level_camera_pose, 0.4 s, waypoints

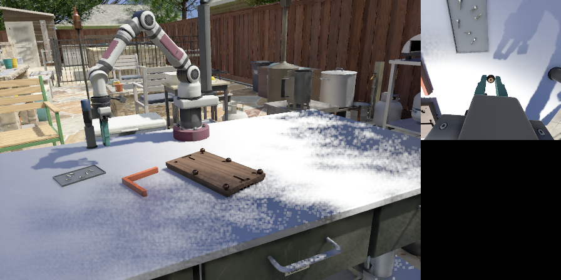R -402 364 1123, -1 100 0, -57 -1 82, 19. Camera 444, -1 31 95, 100 3 0
R399591531499600500443499582019

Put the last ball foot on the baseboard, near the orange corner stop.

R440591518501600500429501570016
